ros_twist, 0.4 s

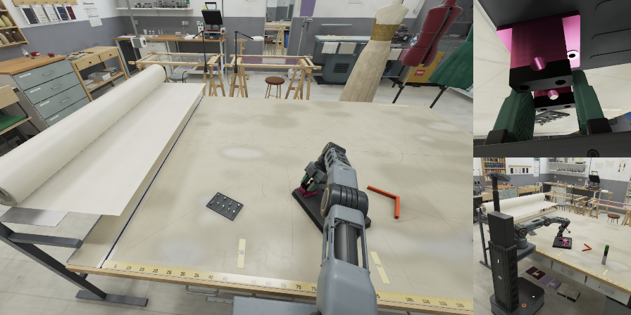R 643 -104 837, -19 37 -91, -89 -45 0, 38. Base. Camera 24 174 1502, 76 7 -64, 9 -100 0

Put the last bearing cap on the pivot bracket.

twist: {linear: {x: 0.000, y: -0.001, z: 0.000}, angular: {x: 0.00, y: 0.00, z: 0.00}}
gripper: {position: 0.053}
cmd_vel: {linear: {x: 0.000, y: 0.000}, angular: {z: 0.000}}
